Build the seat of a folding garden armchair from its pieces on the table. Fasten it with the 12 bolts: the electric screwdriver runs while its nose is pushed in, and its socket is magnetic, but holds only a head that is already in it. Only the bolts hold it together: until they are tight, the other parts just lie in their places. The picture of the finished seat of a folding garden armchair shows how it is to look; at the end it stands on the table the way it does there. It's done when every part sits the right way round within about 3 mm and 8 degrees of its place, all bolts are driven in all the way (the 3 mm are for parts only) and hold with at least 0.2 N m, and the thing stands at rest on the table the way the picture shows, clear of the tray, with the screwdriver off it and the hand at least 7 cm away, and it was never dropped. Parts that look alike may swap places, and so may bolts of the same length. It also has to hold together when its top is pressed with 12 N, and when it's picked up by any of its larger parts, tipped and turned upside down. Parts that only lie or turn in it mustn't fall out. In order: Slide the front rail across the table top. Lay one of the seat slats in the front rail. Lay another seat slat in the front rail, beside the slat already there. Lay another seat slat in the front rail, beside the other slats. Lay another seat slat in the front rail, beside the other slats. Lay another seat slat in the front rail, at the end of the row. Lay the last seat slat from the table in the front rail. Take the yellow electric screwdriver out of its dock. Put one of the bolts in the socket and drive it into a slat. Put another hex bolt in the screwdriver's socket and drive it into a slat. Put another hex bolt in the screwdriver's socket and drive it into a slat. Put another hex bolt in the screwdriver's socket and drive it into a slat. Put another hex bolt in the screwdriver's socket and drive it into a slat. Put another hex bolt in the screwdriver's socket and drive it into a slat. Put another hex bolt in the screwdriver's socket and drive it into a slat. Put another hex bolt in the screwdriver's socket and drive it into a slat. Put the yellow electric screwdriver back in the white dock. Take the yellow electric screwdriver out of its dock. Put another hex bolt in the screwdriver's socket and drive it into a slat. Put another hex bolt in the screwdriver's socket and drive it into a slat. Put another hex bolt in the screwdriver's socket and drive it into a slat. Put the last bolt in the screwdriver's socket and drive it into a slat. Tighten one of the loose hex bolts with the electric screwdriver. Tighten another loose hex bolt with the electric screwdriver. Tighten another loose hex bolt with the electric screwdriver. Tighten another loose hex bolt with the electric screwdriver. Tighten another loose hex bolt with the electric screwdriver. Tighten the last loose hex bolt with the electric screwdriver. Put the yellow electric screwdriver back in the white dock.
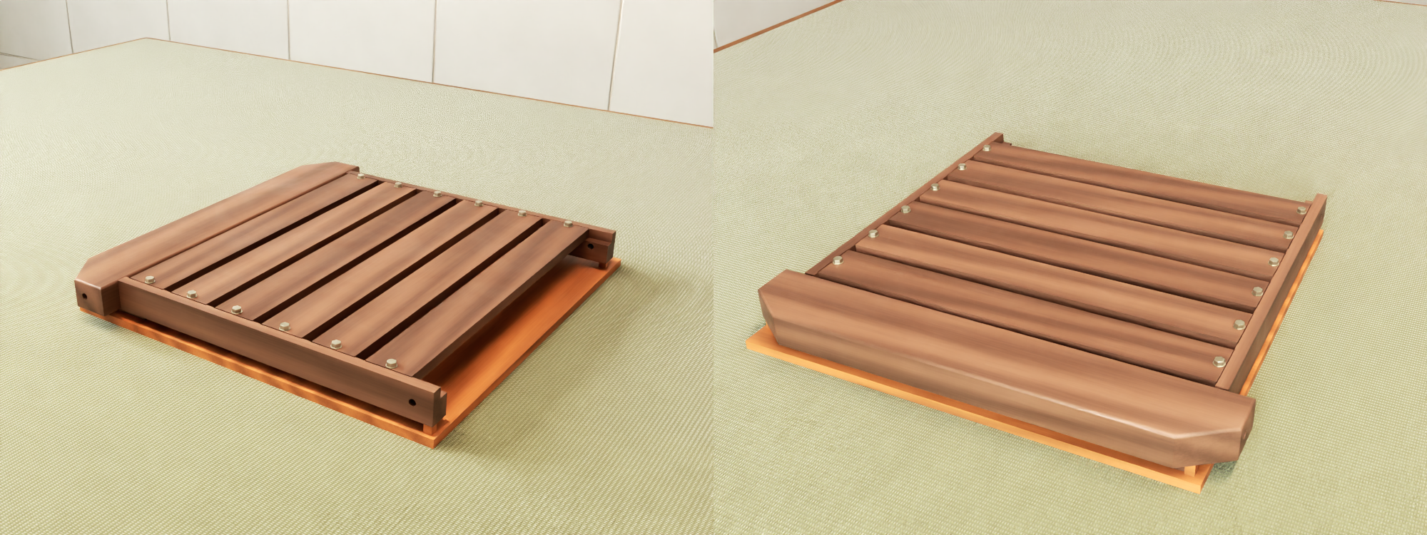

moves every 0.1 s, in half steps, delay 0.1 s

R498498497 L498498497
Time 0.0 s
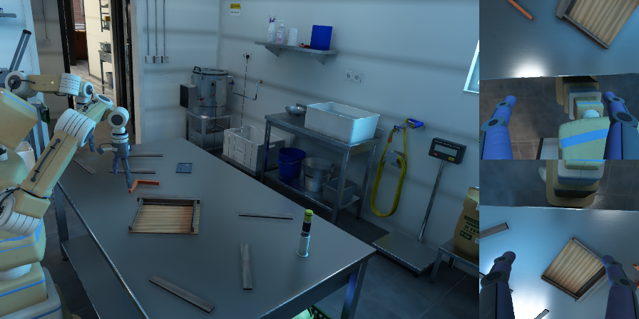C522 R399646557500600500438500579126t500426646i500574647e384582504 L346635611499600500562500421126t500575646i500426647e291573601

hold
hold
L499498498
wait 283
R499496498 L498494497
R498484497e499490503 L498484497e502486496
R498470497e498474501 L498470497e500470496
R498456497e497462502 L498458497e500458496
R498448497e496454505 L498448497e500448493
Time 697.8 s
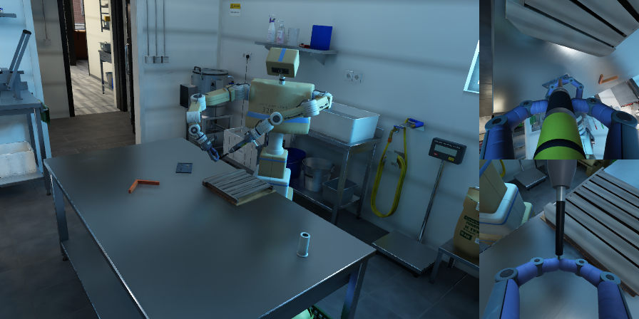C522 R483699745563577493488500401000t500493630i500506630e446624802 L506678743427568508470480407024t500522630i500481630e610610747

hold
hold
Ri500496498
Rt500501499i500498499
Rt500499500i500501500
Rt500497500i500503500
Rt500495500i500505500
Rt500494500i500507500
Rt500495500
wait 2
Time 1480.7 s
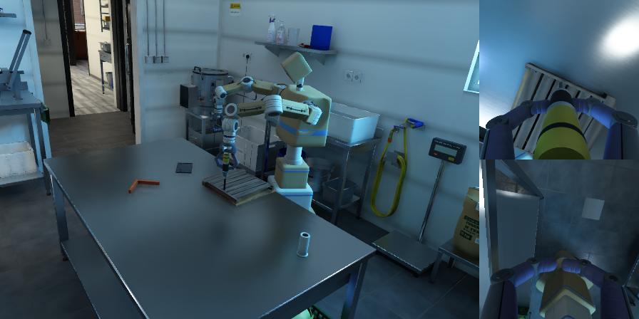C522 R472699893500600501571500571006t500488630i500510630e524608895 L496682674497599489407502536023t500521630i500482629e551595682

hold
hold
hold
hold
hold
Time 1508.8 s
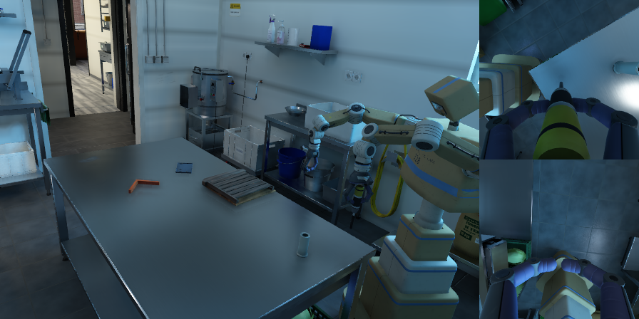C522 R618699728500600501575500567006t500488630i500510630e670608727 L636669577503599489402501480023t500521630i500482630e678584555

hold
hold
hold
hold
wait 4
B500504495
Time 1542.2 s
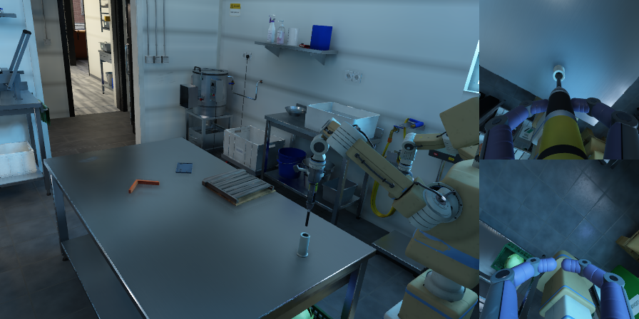C522 R724699668500600501596500472006t500488630i500510630e751608624 L582659558499600500531501595025t500522630i500480631e589578504

hold
hold
hold
hold
hold
hold
Li500531477
hold
hold
hold
hold
hold
hold
hold
hold
hold
hold
hold
hold
hold
hold
hold
hold
hold
hold
hold
hold
hold
hold
hold
hold
hold
hold
hold
hold
hold
hold
hold
Lt500481489
hold
hold
hold
hold
hold
hold
Li500531476
hold
hold
hold
hold
hold
hold
hold
hold
hold
hold
hold
hold
hold
hold
hold
hold
hold
hold
hold
hold
Lt500481490
hold
hold
hold
hold
hold
hold
hold
hold
hold
hold
hold
hold
hold
hold
hold
hold
hold
hold
hold
hold
hold
hold
hold
Li500531475
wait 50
Li500531474
hold
hold
Lt500481491
hold
hold
Lt500481490
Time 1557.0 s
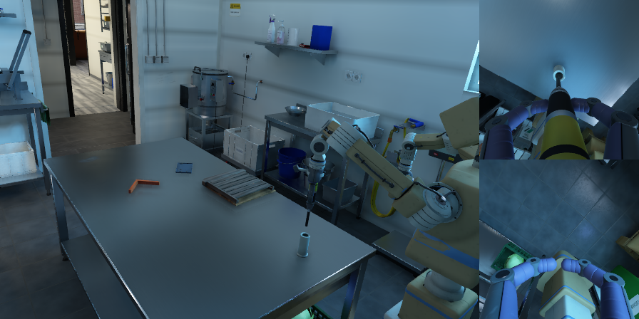C522 R724699668500600501596500472006t500488630i500510630e751608624 L582660558499600499531501595025t500522630i500480631e589578504

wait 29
B500496503
B501489511
B502479520
B503469529
L506496501500500500500 B504460537
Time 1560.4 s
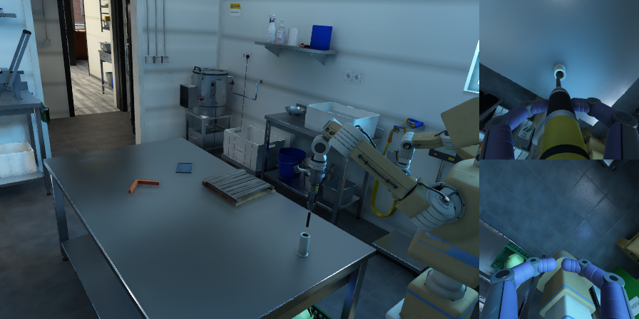C522 R722699671500600501597500475006t500488630i500510630e751608628 L583660557500600500528500596025t500522630i500480631e592578504

B506451545
B507444552
B507440557
B508436561
Li500531475 B509430565
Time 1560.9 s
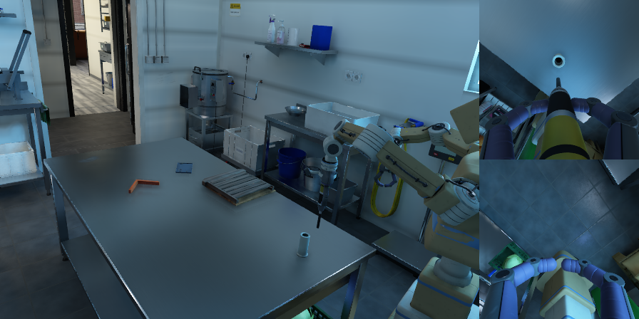C522 R714699689500600501599500490006t500488630i500510630e747608653 L593660556500600500514501599025t500522630i500480631e611578504

B509430566
L503496498 B510429567
B509430565
B508433562
B508437559
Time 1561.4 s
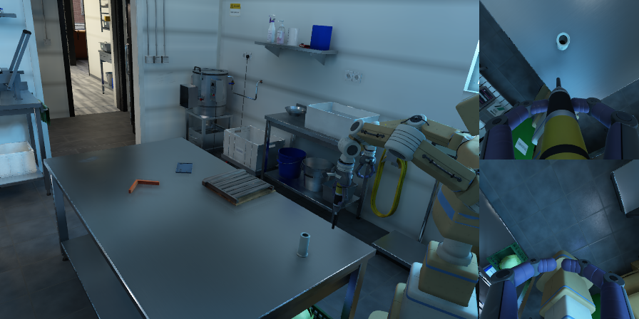C522 R692699717500600501599500516006t500488630i500510630e734608687 L610660557500600499488500599025t500522630i500480631e638578510

B507443553
B506449548
L502496496 B505458540
B504466532
B502475523
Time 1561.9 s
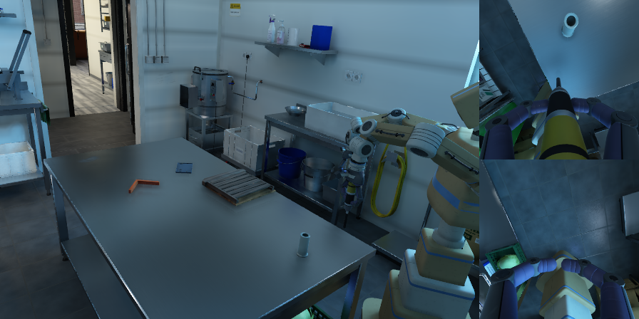C522 R672699732500600501594500534006t500488630i500510630e719607711 L621660560500600499469501595025t500522630i500480631e658578519

B501484514
B501493506
B503494506
B506489513
B509482522
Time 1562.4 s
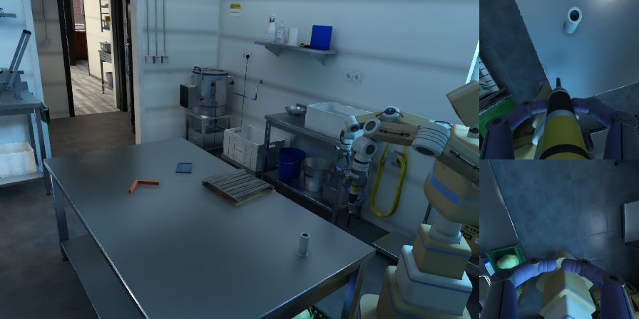C522 R666699735500600501592500539006t500488630i500510630e714607718 L624659560500600500464500593025t500522630i500480631e663578522

B512474531
B516466539
B520460546
B523455554
B526449561
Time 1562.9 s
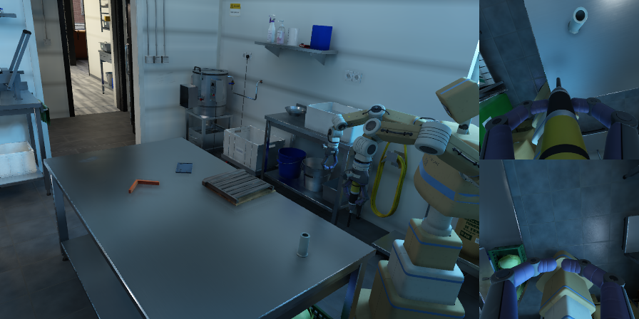C522 R649699740500600501588500548006t500488630i500510630e696608728 L625660562500600500455500589025t500522630i500480631e668578529

B528445565
B531440570
B533438573
B534435576
B534436576
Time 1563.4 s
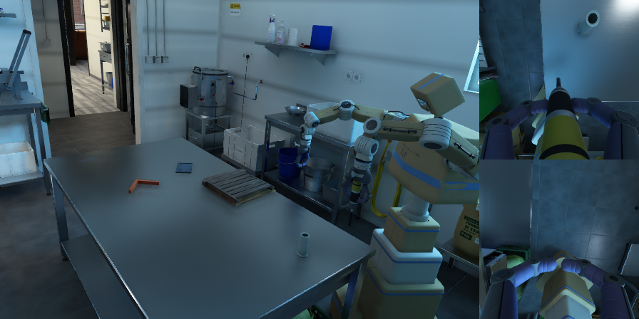C522 R609699743500600501574500567006t500488630i500510630e655608743 L627660564500600500436500576025t500522630i500480631e676578543

B535435578
B534435577
B532438573
B532439572
B530443567
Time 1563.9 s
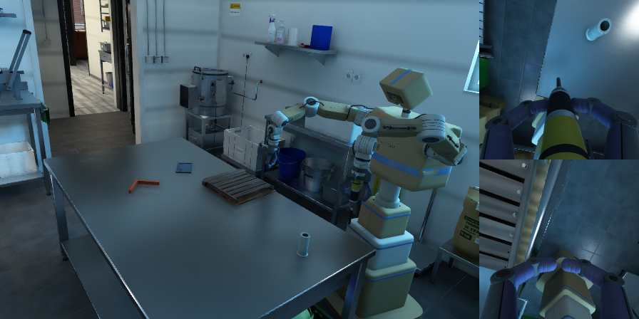C522 R557699733500600500551500586006t500488630i500510630e606608747 L628660568500600500416501553025t500522630i500480631e682578560

B527447562
B524453556
B522457550
B518464542
B515469535
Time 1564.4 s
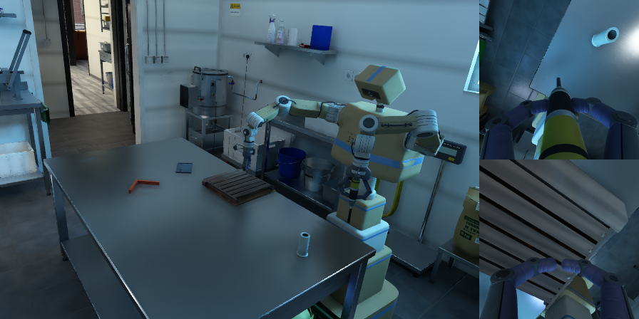C522 R522699716500600500531500595006t500488630i500510630e567607741 L628660570500600500406500534025t500522630i500480631e682578574

B510477526
B507484518
B504492509
hold
hold
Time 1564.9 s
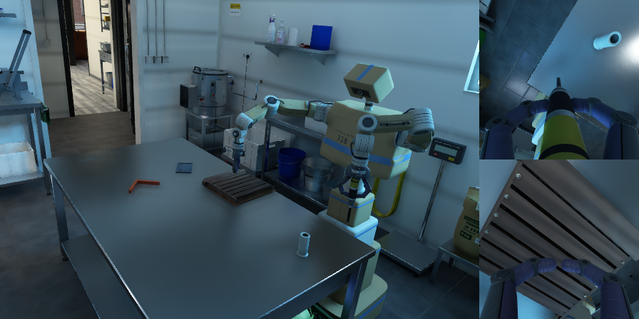C522 R510699707499600500522500597006t500488630i500510630e552607736 L627659571500600500403500526025t500522630i500480631e682578580

hold
hold
hold
hold
hold
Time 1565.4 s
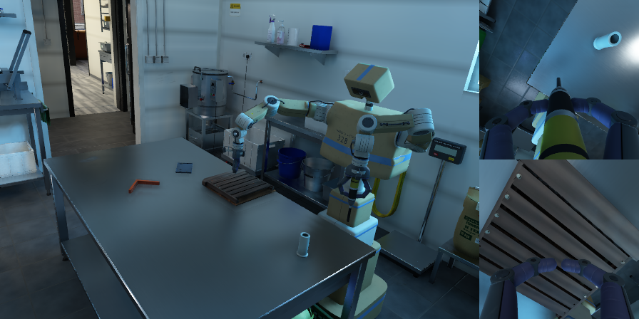C522 R510699707499600500522500597006t500488630i500510630e552608736 L627660571501600500403501526025t500522630i500480631e681578581

hold
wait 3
B499497501
B497492504
B495486507
B493480510
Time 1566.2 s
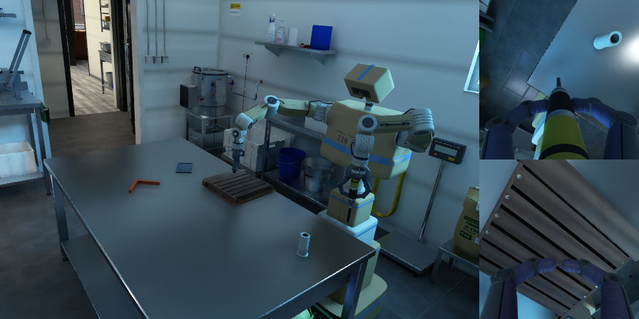C522 R509699707499600500522500598006t500488630i500510630e552607737 L628660572500600500403500525025t500522630i500480631e681578582

B492474513
B490468516
B488463519
B486457521
B485452523
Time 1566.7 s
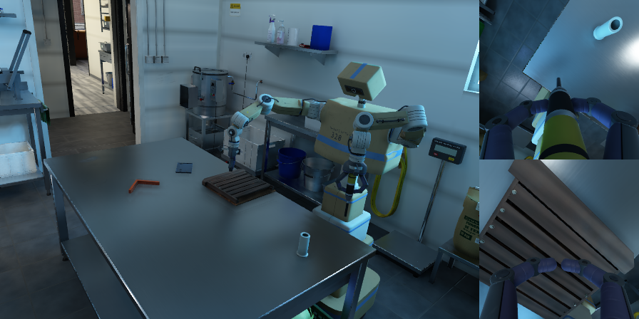C522 R503699713499600500517500599006t500488630i500510630e544607745 L628660584500600500402500520025t500522630i500480631e681578596

B483448526
B482444528
B481441529
B481440530
B480437532
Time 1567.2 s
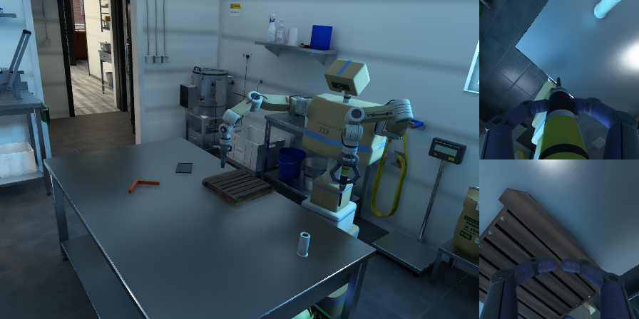C522 R490699724499600500508500600006t500488630i500510630e528607758 L627659607500600500401500511025t500522630i500480631e678578624

B480437531
B479434532
B480434532
B480435532
B480438531
